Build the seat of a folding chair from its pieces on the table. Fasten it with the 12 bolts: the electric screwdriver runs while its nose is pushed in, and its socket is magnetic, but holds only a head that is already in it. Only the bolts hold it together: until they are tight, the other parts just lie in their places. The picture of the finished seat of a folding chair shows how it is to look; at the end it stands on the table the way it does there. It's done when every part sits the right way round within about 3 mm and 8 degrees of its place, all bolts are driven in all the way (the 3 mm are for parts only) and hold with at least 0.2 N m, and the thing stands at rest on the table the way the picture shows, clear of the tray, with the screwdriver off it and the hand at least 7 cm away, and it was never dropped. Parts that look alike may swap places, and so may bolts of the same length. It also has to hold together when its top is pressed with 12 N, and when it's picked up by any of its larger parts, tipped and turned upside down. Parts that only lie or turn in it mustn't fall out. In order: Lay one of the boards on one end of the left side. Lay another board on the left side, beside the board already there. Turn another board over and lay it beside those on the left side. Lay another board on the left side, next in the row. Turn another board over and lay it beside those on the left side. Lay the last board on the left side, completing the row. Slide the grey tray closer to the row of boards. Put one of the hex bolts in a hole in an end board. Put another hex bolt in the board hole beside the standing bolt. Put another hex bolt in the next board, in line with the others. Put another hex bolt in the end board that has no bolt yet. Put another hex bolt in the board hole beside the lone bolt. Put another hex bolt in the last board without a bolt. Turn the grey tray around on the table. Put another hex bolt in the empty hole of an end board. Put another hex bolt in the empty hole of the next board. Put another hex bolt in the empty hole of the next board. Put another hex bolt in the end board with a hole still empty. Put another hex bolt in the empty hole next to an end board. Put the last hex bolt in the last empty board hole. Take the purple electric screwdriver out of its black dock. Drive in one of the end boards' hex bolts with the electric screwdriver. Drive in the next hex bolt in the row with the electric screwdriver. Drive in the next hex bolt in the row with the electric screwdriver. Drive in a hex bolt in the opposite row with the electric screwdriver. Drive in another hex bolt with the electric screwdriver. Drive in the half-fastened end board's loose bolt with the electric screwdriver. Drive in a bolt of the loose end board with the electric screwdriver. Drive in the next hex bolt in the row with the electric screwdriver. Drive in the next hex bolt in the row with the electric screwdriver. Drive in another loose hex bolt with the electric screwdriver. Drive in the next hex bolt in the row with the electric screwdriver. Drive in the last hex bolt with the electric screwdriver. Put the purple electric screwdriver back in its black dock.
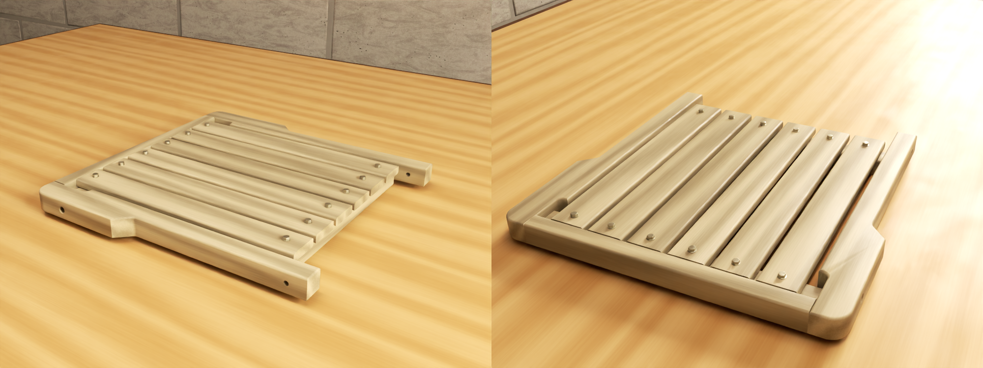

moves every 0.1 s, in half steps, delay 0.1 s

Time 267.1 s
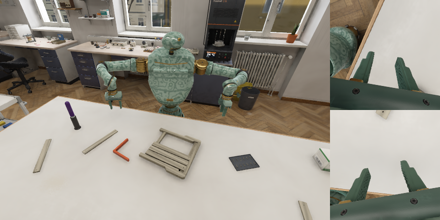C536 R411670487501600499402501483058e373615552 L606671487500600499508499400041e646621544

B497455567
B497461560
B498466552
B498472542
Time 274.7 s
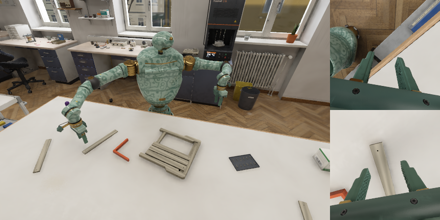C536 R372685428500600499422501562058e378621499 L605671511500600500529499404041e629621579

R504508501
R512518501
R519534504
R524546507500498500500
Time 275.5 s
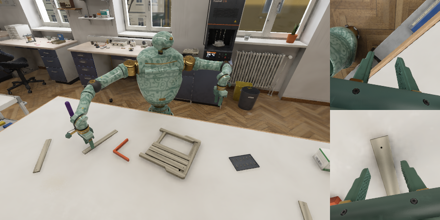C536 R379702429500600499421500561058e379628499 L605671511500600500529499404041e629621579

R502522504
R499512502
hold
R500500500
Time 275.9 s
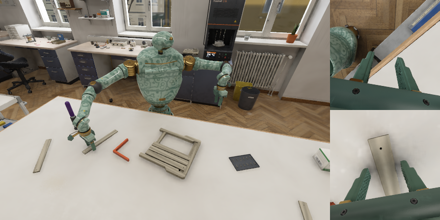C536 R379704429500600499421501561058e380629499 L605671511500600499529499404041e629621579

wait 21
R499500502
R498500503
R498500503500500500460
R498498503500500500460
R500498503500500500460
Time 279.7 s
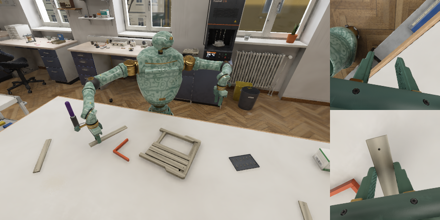C536 R398690432499600500439500579033e377623500 L605671511500600500529500404041e629621579

R599488513500536500500
R599486513501538498500
R599486513501538498500
R597486511501538498500
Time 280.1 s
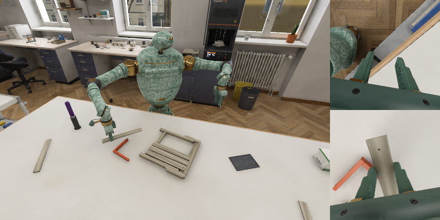C536 R419687435499600500463500593033e383624495 L605671511500600500529500404041e629621579

R597484511501536498500
R598484510500536500500
R598484507500536500500
R600486506501536498500
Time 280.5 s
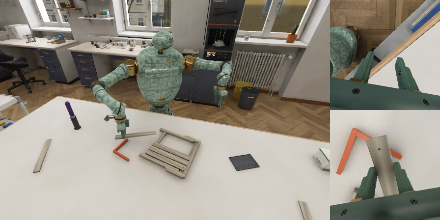C536 R440684437499600500490499599033e393625488 L605671511500600500529499404041e629621579

R602488508501536498500
R602488508500536500500
R600488506498536499500
R599488508498534499500
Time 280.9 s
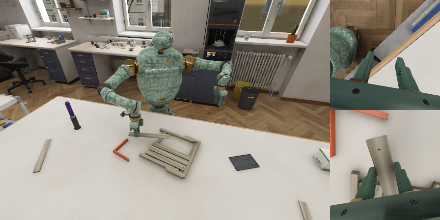C536 R462682438499600501517499599033e407627482 L605671511500600500529499404041e629621579

R600488506498532499500
R593488506500530500500
R577490505500526500500
R555490504498520499500
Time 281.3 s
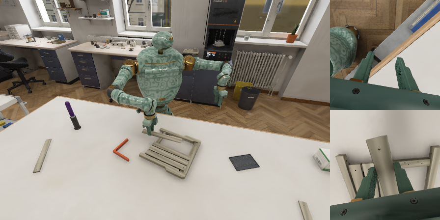C536 R485679440499600501542499591033e424627478 L605671511500600500529499404041e629621579

R535494505500514497500
R521498505500508497500
hold
hold
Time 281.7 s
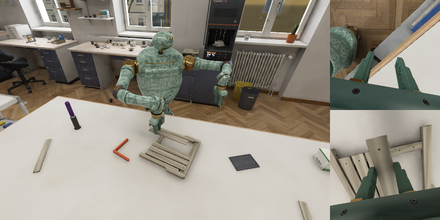C536 R490679440500600501549499587033e428628477 L605671511500600500529499404041e629621579

hold
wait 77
R500500500
R503506500
R508516499
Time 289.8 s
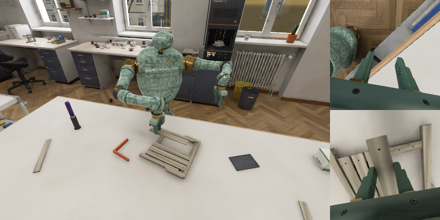C536 R490679440500600501548499588033e428628477 L605671511500600500529499404041e629621579

R513528495
R519538494
R521544490
R522544489497500500500
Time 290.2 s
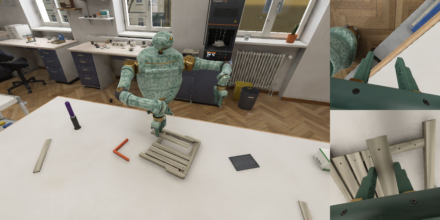C536 R493686439500600501548499588033e433632478 L605671511500600500529499404041e629621579

R521540490
R515532496
R509520497
R506508499
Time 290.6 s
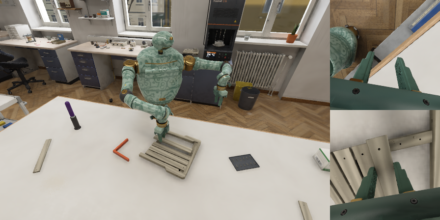C536 R497694437499600500548500588033e439636479 L605671511500600500529499404041e629621579

hold
hold
hold
R500500500
hold
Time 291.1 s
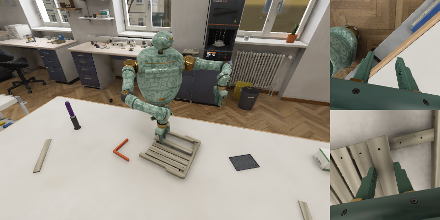C536 R498695437500600500548500588033e439636479 L605671511500600500529499404041e629621579

hold
R499498502
hold
hold
hold
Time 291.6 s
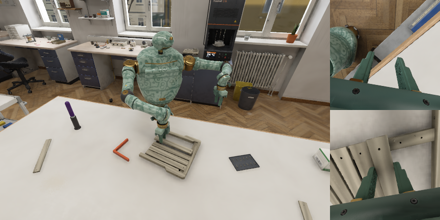C536 R498695437499600500548500588033e439636479 L605671511500600500529499404041e629621579

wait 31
R500500500
R503502500
R504506501
R503510500502500501500
R503510500
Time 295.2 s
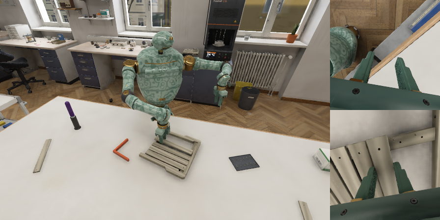C536 R498697436499600501548500588033e440636479 L605671511500600500529499404041e629621579

R503508500
R503506500500502503500
R502504501
R502500501500500503500
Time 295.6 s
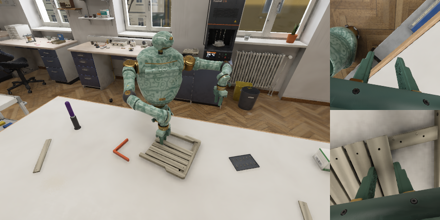C536 R499699436498600502549500587033e443637480 L605671511500600500529499404041e629621579

hold
R500500500
hold
hold
hold
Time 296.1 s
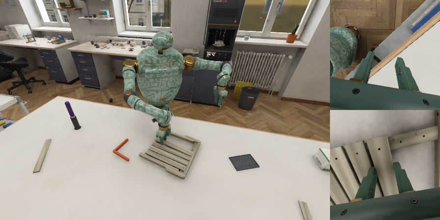C536 R499699436497600502549500587033e443637480 L605671511500600499529499404041e629621579

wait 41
R498500499500498500500
hold
hold
hold
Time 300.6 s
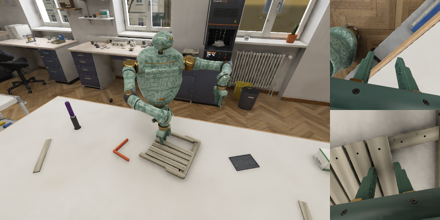C536 R499699436497600502548500588033e443637480 L605671511500600500529499404041e629621579

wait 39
R499498502500500500514
R499498502500500500508
hold
hold
hold
R500500500
hold
hold
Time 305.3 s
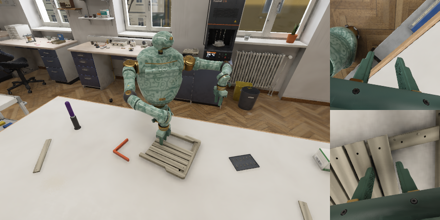C536 R499699436497600502548500588041e443636480 L605671511500600499529499404041e629621579

hold
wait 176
R500494500
R498486499
R497474500
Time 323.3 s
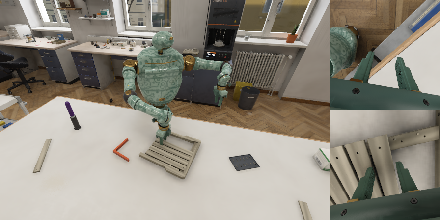C536 R499698436497600502548500588041e443636480 L605671511500600500529499404041e629621579

R496462502
R488448499500504500500
R477440494498506499517
R465436488496510495500
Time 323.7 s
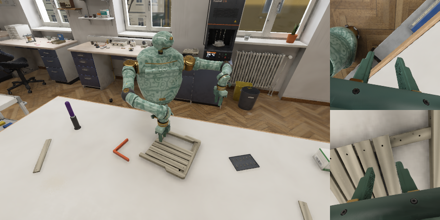C536 R496687435497600501550500587057e439631478 L605671511500600499529499404041e629621579

R453432480495512494500
R440432470493516493500
R432434465491518492500
R427436464491520492500
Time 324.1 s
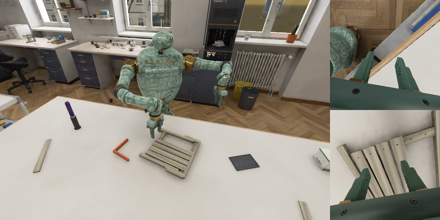C536 R484673429503600495560502580058e426624477 L605671511500600499529499404041e629621579

R425438465491520492500
R426438466491520492500
R426440466491520492500
R426438466491520492500
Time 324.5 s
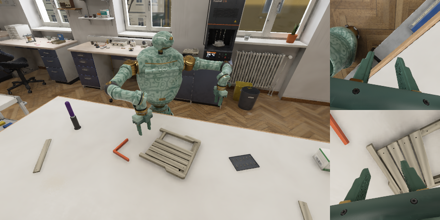C536 R466658420509599487572503569058e413619479 L605671511500600499529499404041e629621579

R426440466491520492500
R424440466490520490500
R421440467490520490500
R422440465491520492500
